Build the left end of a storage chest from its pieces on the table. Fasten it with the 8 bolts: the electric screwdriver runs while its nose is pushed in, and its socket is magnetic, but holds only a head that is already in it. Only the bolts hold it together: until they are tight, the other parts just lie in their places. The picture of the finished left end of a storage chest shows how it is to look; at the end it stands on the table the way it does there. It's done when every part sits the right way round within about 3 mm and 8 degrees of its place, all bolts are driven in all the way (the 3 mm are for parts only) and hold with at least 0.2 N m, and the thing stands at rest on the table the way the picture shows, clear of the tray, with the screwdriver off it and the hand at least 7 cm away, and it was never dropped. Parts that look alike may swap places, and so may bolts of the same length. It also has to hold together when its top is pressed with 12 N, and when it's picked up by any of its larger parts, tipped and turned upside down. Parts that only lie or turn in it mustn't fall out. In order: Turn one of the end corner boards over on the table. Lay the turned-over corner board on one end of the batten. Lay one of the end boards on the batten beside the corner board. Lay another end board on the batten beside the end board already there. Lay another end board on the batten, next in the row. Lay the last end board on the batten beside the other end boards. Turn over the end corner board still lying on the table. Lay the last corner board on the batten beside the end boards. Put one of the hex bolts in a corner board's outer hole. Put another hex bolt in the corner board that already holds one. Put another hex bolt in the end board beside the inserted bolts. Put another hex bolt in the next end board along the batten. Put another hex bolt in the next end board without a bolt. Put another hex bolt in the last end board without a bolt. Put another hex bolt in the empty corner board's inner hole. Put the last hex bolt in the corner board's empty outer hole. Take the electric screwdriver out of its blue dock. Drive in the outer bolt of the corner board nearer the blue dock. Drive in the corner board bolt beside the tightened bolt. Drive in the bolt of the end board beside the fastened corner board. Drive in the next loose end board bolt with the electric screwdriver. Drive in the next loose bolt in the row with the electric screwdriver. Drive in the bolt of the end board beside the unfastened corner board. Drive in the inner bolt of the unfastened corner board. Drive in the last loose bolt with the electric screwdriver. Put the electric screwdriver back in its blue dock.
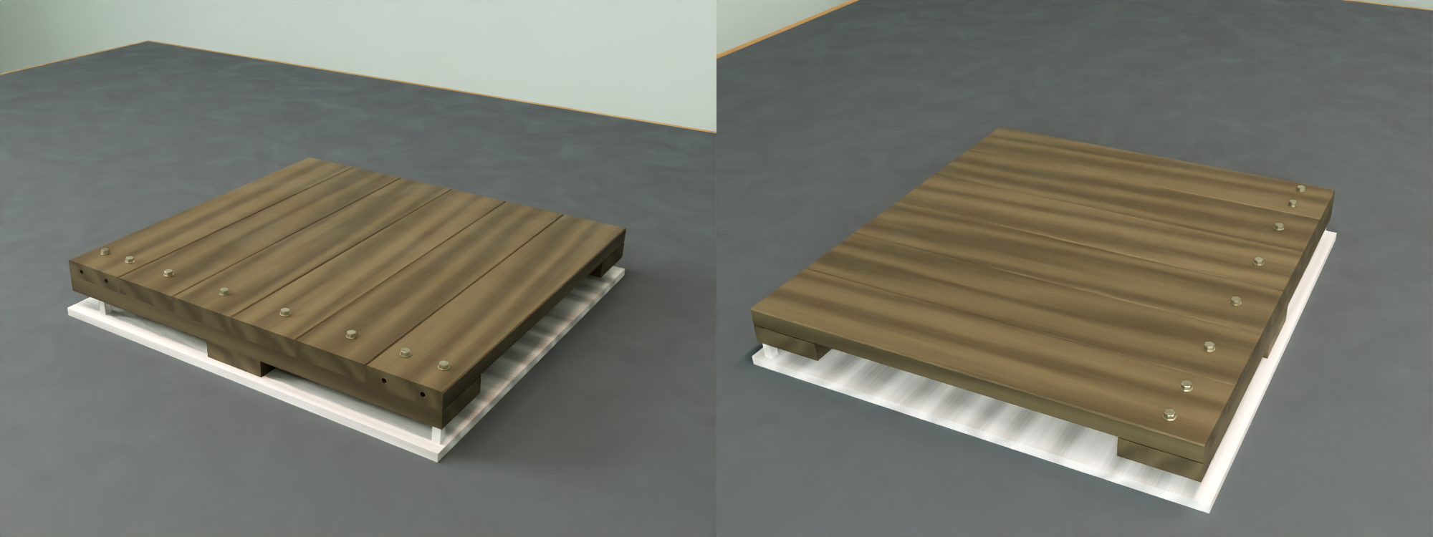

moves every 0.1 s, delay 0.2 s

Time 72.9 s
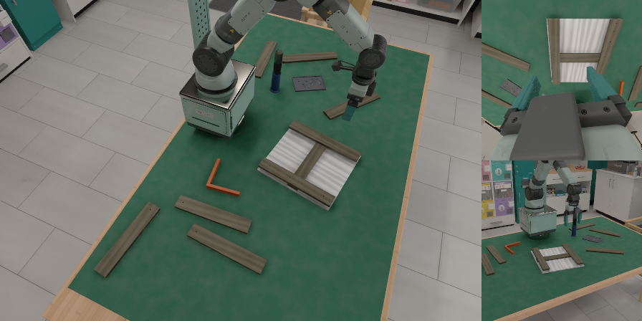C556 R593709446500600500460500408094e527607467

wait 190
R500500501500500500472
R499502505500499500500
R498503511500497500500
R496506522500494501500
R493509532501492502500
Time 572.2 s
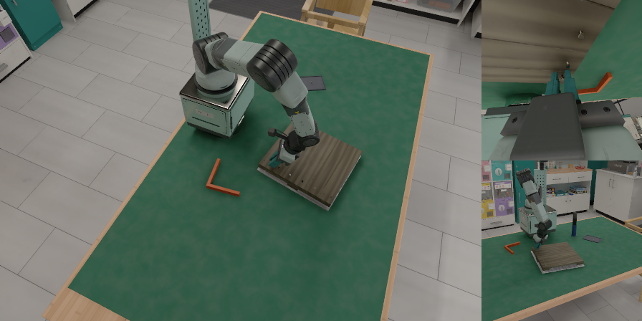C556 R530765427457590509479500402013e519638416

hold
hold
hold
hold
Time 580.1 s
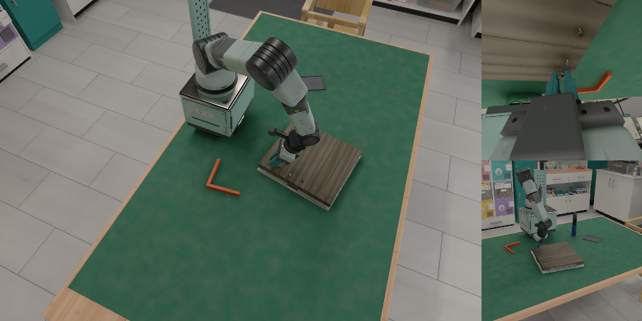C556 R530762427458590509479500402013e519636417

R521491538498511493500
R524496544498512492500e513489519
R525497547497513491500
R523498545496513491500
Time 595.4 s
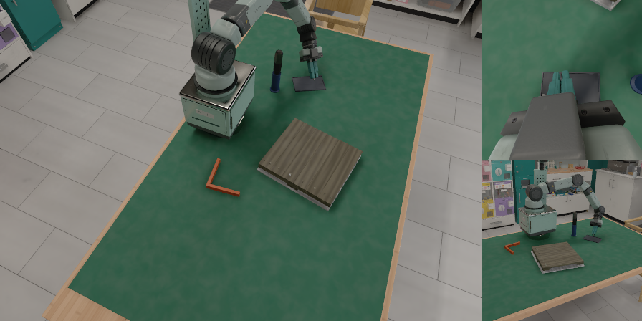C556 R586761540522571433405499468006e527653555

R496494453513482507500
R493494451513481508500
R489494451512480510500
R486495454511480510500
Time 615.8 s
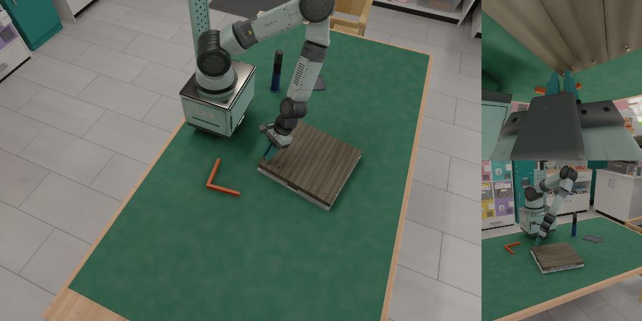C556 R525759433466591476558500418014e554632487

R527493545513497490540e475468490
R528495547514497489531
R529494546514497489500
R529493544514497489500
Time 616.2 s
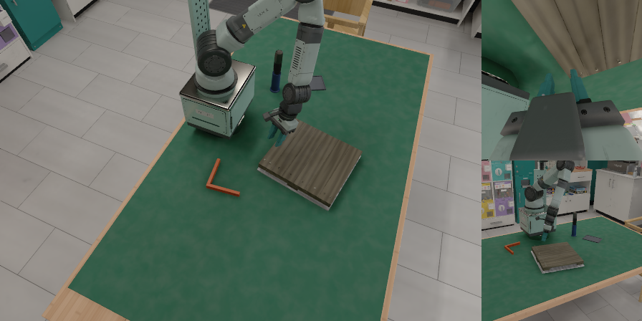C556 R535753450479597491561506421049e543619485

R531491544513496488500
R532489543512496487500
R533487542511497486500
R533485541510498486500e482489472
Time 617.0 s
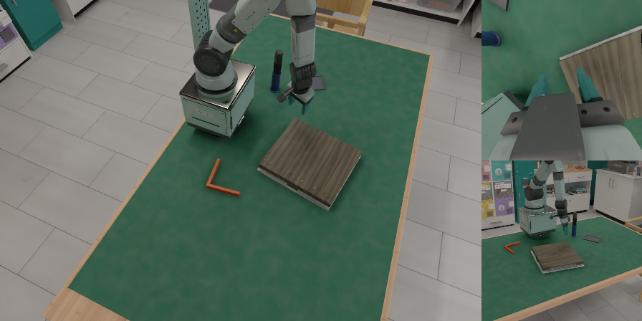C556 R561744485514597521571505429059e529608468

R512492512503500495500e491522432
R511490507502500495500e490518449
R511491506501500495500
R510493509501500496500
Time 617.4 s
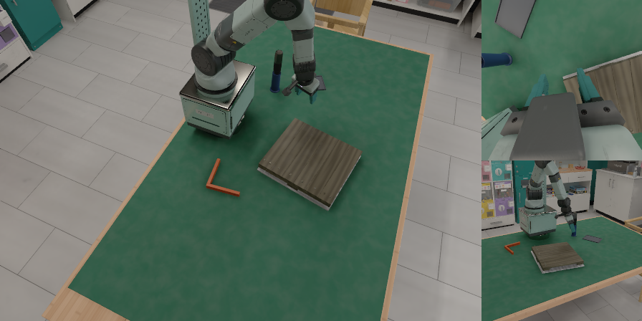C556 R568740492523594525572501430059e526615445

R509494509501500496500
R508495508501500496500
R508495508502500496500
R515489514501500493500
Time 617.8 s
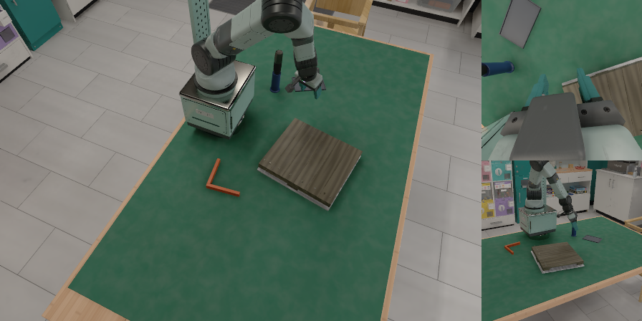C556 R572737495529592526572497430059e526617442

R526480523500500488500
R533472529499501485500
R533468529498502484500
R528466528494503486500
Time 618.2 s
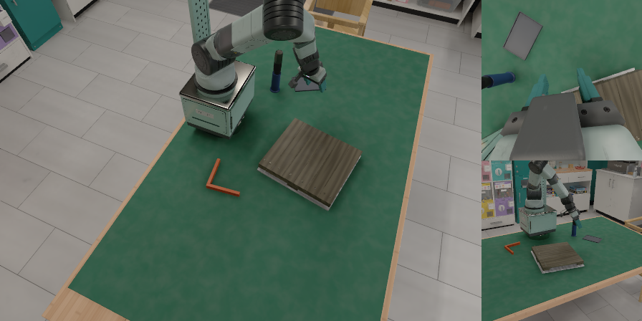C556 R581729504543586526570486430059e528620439

R520466526490504488500
R503469526485502495500
R482477525482499504500
R464486525483496511500
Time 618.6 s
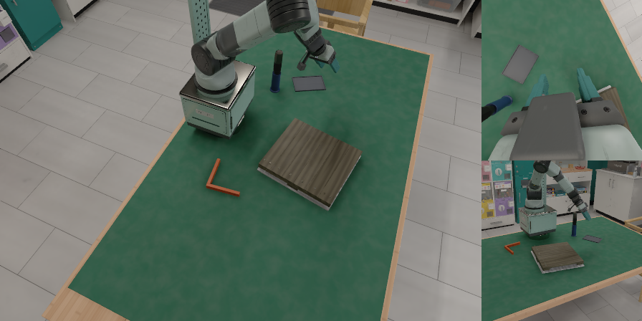C556 R590717514557581515564468430059e529613454

R456495522488493515500e492489522
R451501521493490518500
R447505520495488519500
R447506520497488519500e512509497
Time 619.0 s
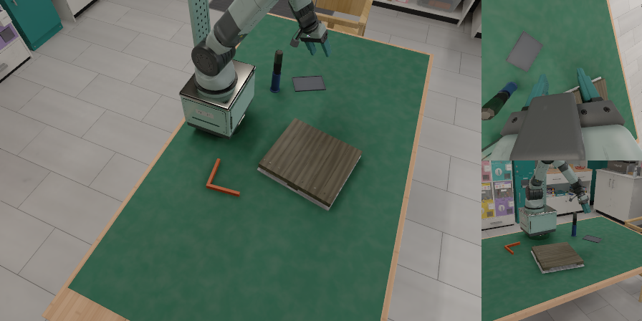C556 R572712526540592501577468444059e525606467

R447505519498488519500
R450505518498489518500e520515498
R455505517498490516500
R465504513498492513500
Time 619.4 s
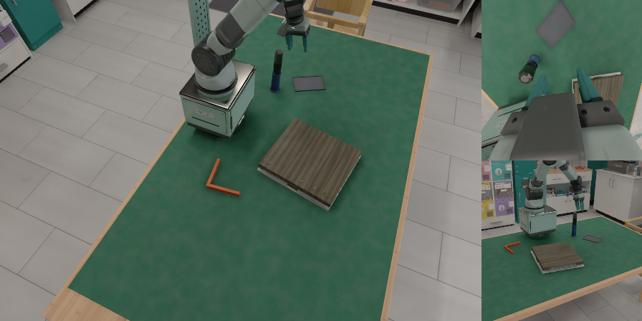C556 R552713533517598501590485458059e530609467

R476503509499495509500
R488502504500497505500
R496501501500499503500
hold
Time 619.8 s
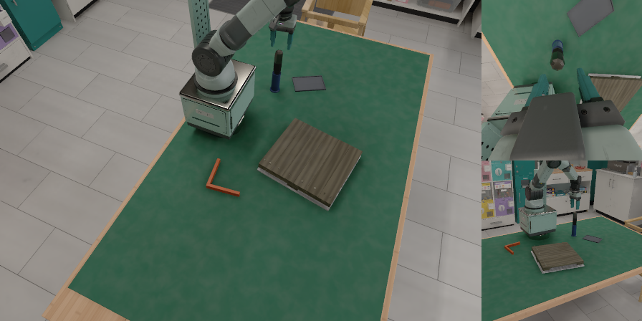C556 R539715538501600500595499468059e535613469

R500500500
hold
hold
hold
hold
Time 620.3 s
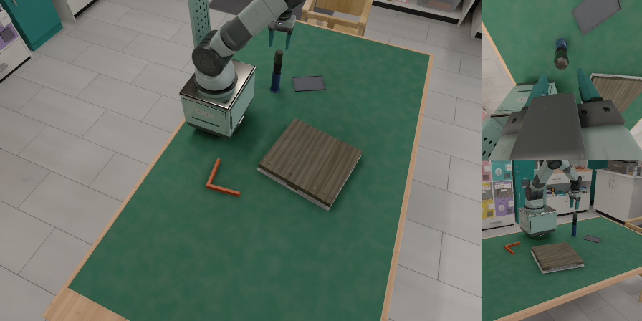C556 R539715538500600500595500468059e535613468

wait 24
R501502501500498500500
R501506503500496500500
R502513505500491500500
R503519507500487499500e519515510
R502528506500489499500
R501535504500494500500
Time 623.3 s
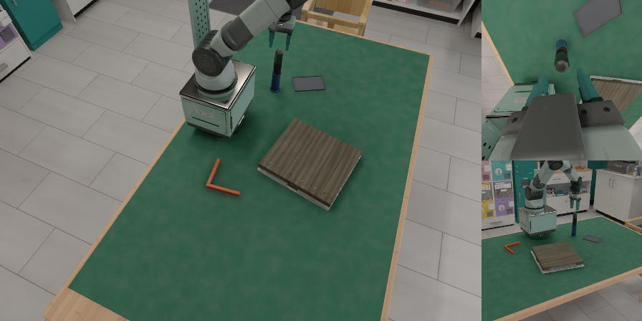C556 R540719539500600500597500477059e540617471

R500536502
R500534500500499500500e517518514
R500524500
R499515500
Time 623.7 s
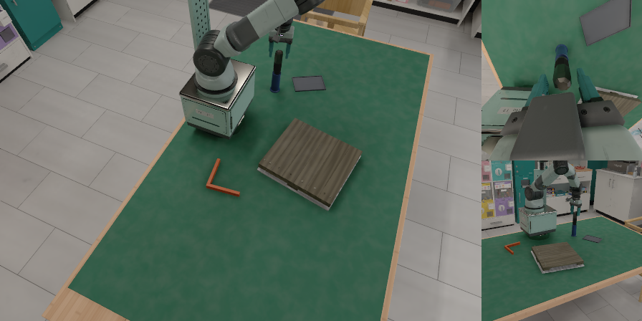C556 R540733541500600500599500485059e548625478

R499508499
R500503499
R501501500
R501500500500500500460
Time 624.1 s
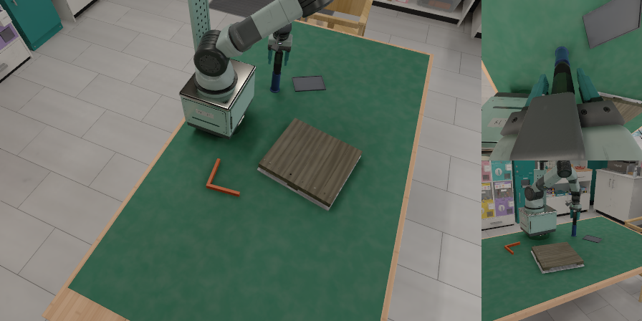C556 R540739540500600500599500485059e550627479

R500500500500500500460
R500500500500500500460
R500500500500500500460
R500500500500500500490
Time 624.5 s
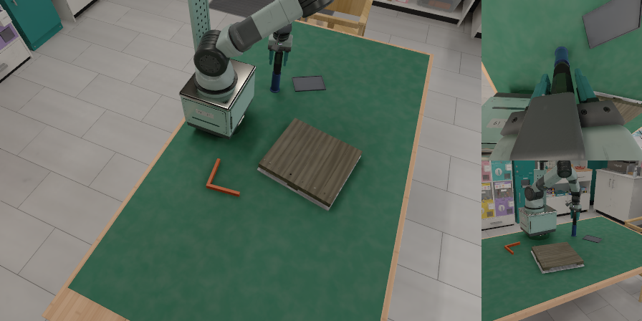C556 R540739540500600500599500485035e550627479

R500500500500500500490
R500500500500500500490
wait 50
R499495500
R499488500
R499475500
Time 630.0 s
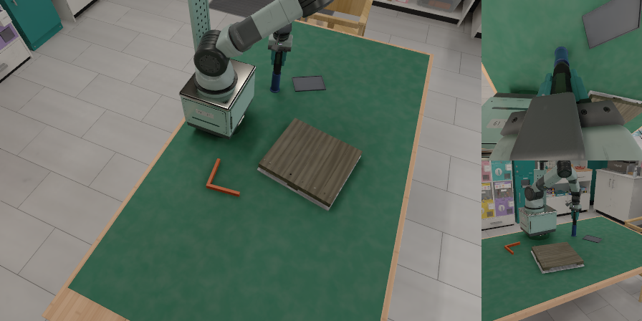C556 R540739540500600500599500485035e550627479

R500461500e483482483
R500453501
R500449501
R500454493499503500500
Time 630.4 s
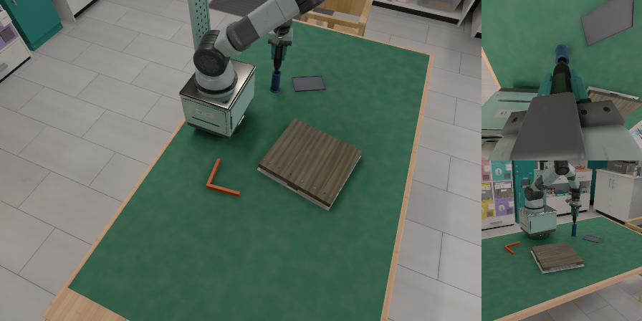C556 R540724541500600500599500485035e543620473

R501462482498508501500e476484475
R501476466496514502500
R501491454494518502500
R499500447494520502500e473491470
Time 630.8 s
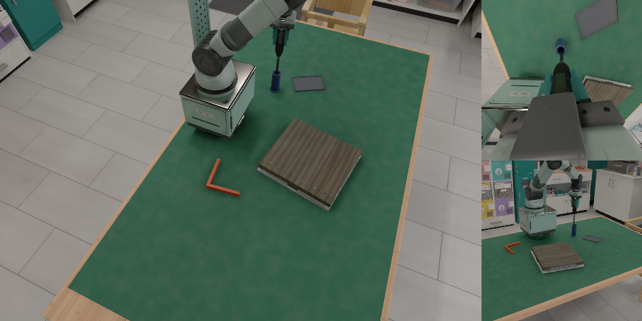C556 R540708533499600497597500475035e532612463

R498501447495521502500
R497502446496521503500
R495502446496521503500e468496469
R494502447497520502500
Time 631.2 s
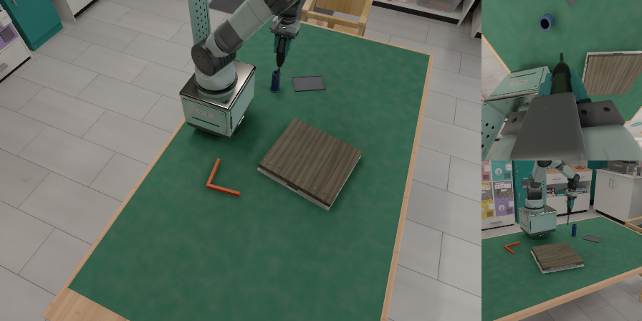C556 R539709513495599491587500450035e520609450

R494503448498520502500
R494504447498521502500
R494504448498520502500e464503474
R493503450499519501500
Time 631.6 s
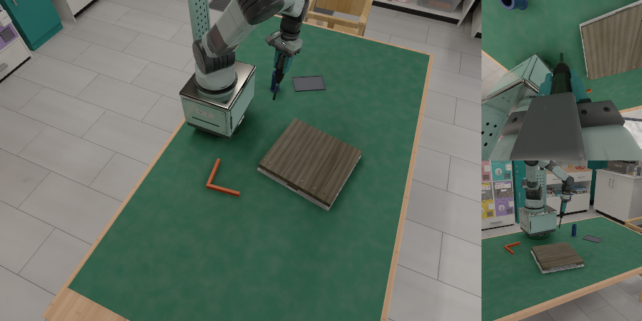C556 R537710491488599491567501426035e504608437

R491503450499520500500
R490504449500521499500
R491505450500520499500e461506485
R490505451500519498500
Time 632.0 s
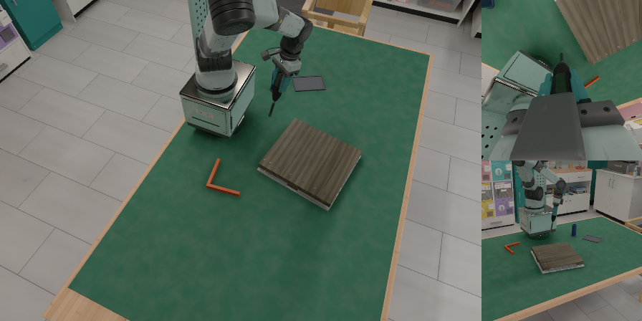C556 R533713466485599495539501408035e487610429

R489505452500519496500
R487506452500519494500e455507495
R485507452500518492500
R486511457500516492500
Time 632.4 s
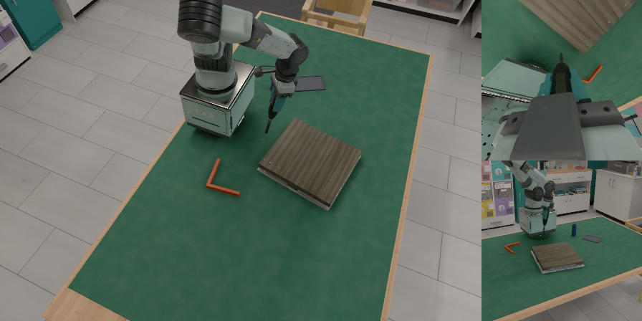C556 R529715448488599499515501401035e469613425

R488516465499513493500
R493517477499508495500
R498515491e499508492
R500509498
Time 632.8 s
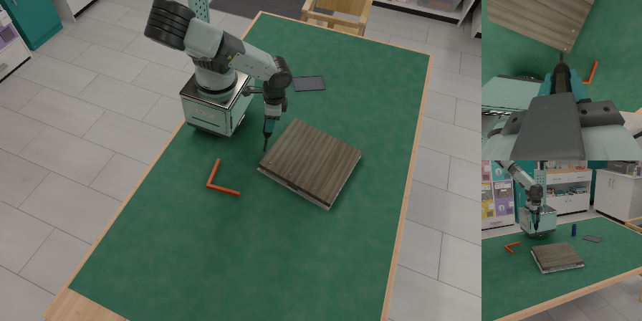C556 R523722431499600500492500400035e456616424

R501503500500500500500
hold
hold
hold
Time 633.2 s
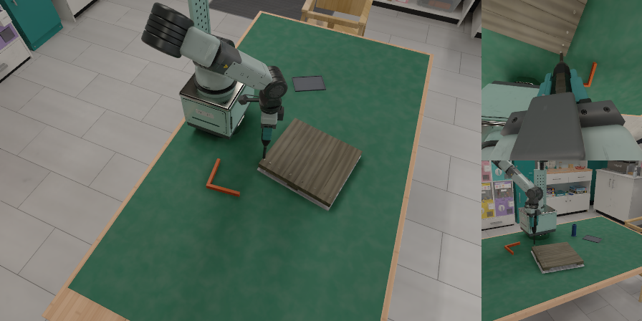C556 R523724430500600500492500400035e457618422

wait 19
R500502501
R500505501
R501505500
R501504500
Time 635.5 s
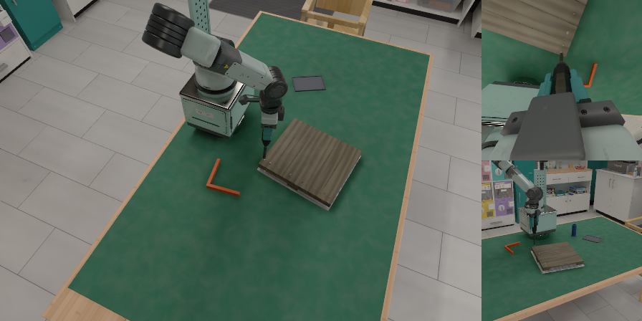C556 R523726431500600500492500400035e458618421

R500503500
R500503500
hold
R500501500
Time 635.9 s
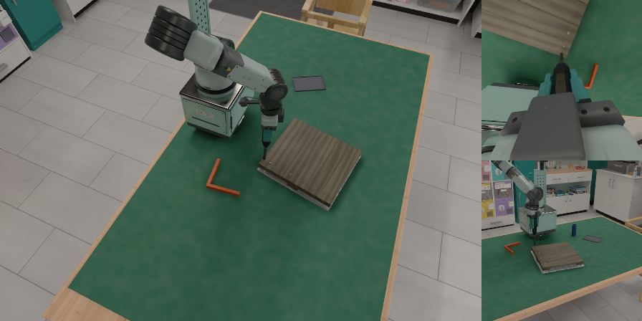C556 R523727431500600500492500400035e459619420

R500501500
R500502500
hold
hold
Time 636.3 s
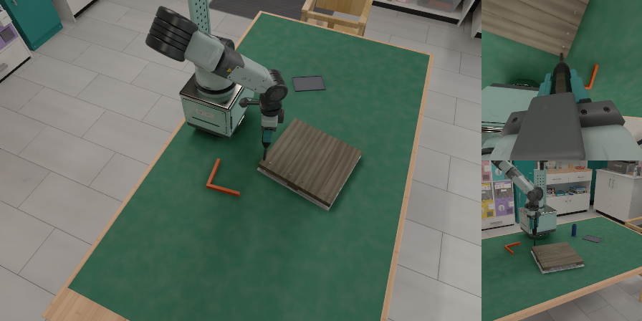C556 R523728431500600500492500400035e460619420

hold
hold
hold
hold
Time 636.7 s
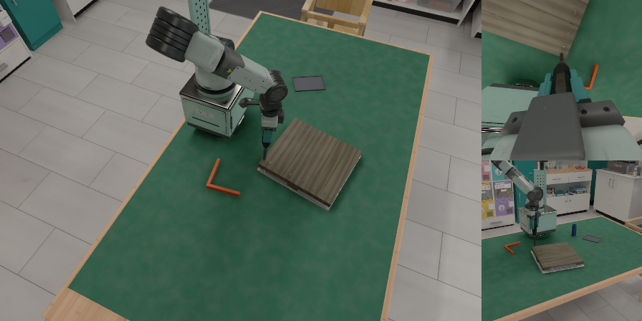C556 R523728430500600500492500400035e460619420

hold
R500502500
R500503500
hold
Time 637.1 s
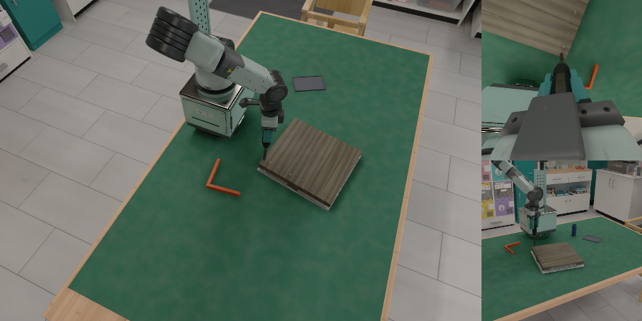C556 R523728430500600500492500400035e460619420

R500503500
hold
R499503501
hold
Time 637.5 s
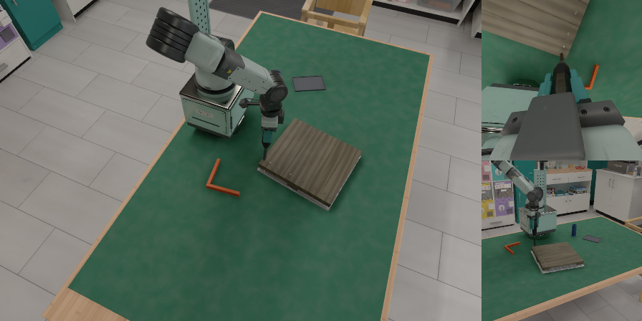C556 R523729430500600500492500400035e460619419

R499503500
hold
R499503500
hold
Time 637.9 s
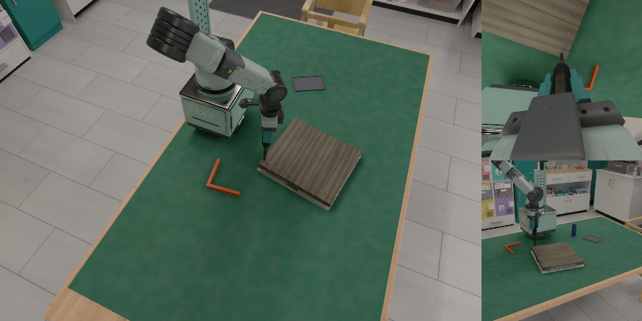C556 R523729430500600500492500400034e460619419

R499503500
R499504500
hold
hold
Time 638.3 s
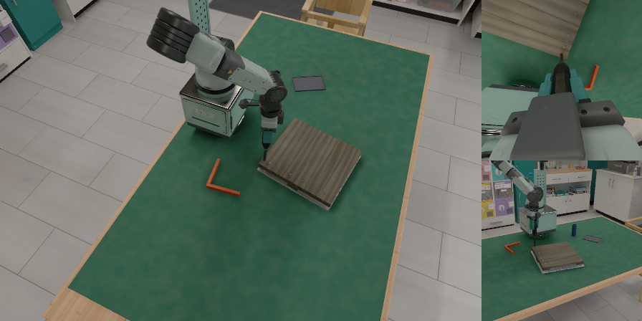C556 R523729431500600500492500400034e460620419

hold
R499503500
hold
R499504500
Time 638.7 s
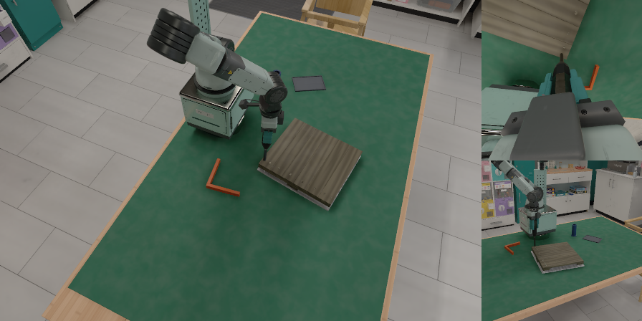C556 R523729431500600500492500400034e460620419

hold
hold
R499503500
hold
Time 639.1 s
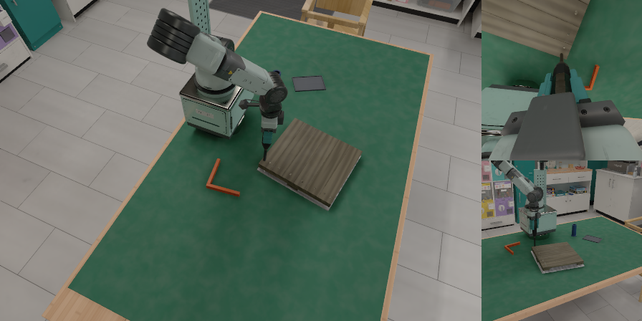C556 R523730431500600500492500400034e461620419

hold
R499504500
hold
hold
